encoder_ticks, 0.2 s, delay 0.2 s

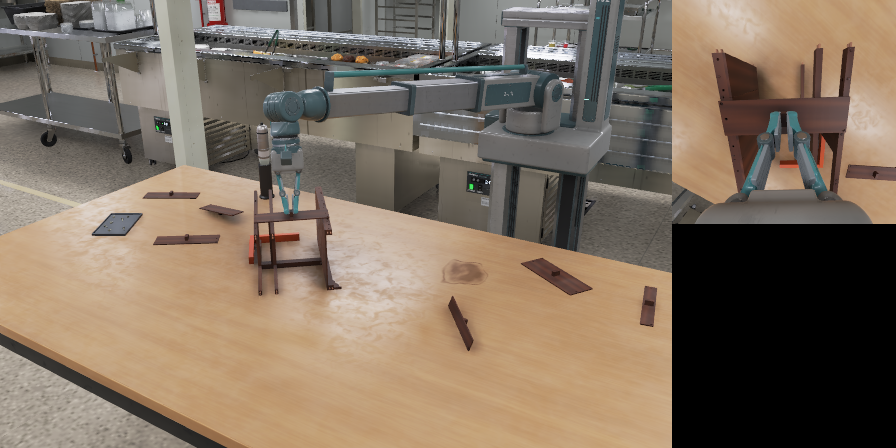R joints 17 97 248 253 12 -89 124, 1006 -236 177, 18 16 -97, 64 -77 -1, 7. Torso joints 555. Base. Camera 2141 656 763, -76 -51 -40, -55 83 -3
2238,3149,248,253,2188,1031,3462,7,555,0,0,2048

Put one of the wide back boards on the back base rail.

2237,3147,248,254,2184,1033,3462,26,555,0,0,2048
